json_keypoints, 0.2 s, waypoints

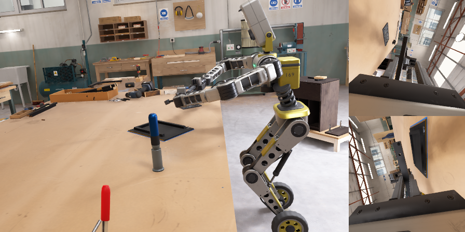R 502 -16 158, 47 86 -22, -12 -18 -98, 14. L 530 55 171, 0 -100 0, 0 0 100, 45. Base. Camera 317 1846 521, 15 -95 -26, -99 -13 -8
{"right": {"points": [446.3, -119.4, 183.9, 504.1, -13.4, 174.3, 500.3, -19.6, 141.4]}, "left": {"points": [530.4, 175.0, 171.0, 529.9, 54.9, 202.9, 529.9, 55.2, 138.2]}, "base": [0.0, 0.0, 0.000]}

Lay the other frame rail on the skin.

{"right": {"points": [458.6, -127.3, 178.6, 496.0, -13.0, 172.1, 494.9, -15.6, 151.8]}, "left": {"points": [530.5, 175.0, 170.9, 529.9, 54.8, 202.8, 529.9, 55.1, 138.1]}}
